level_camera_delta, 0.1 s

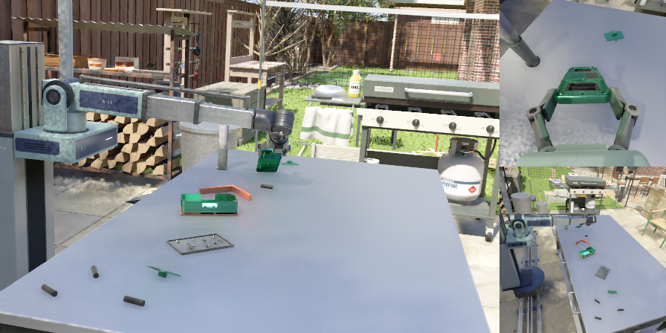R 109 455 2198, -10 63 77, 99 -1 14, 83. Base. Camera 555, 1 23 97, 100 -5 0

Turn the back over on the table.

R502518487479500497490
